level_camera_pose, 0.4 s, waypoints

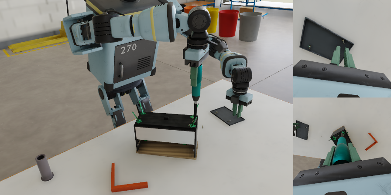R 147 372 789, -2 100 1, -48 0 -88, 36. L 396 683 1031, 0 100 0, 66 0 -75, 13. Base. Camera 716, -3 48 88, 100 7 0
R537593447498600501452500412036 L599671508500600500566500425013 B500500500

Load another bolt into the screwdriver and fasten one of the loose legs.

R536597447498600501452500412000 L601673509500600500573500432010
